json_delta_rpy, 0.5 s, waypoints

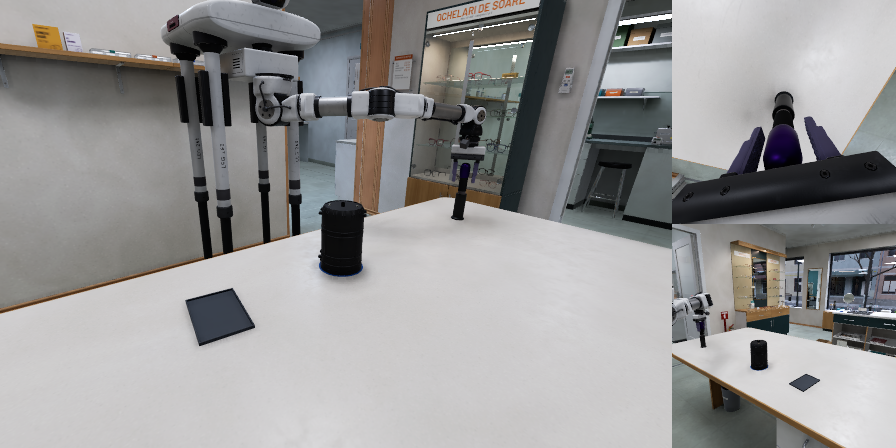R 674 540 156, 1 0 -100, -86 -51 -1, 56. Base. Camera 1242 -581 377, -71 62 -34, 65 76 3

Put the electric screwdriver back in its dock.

{"arm": {"position": {"x": 1.3, "y": -0.7, "z": 42.0}}}
